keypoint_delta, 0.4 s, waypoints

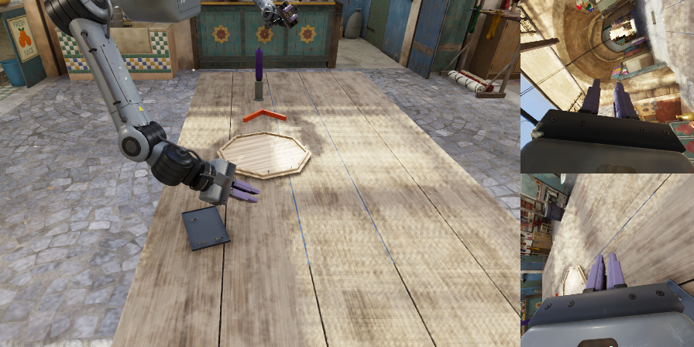R -16 486 663, 79 56 26, -21 64 -74, 10. L 118 184 1422, 4 -21 -98, 60 79 -14, 27. Base. Camera 595, 0 54 84, 100 -1 0

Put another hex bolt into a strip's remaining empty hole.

R415528490488504518507488508 L500500500
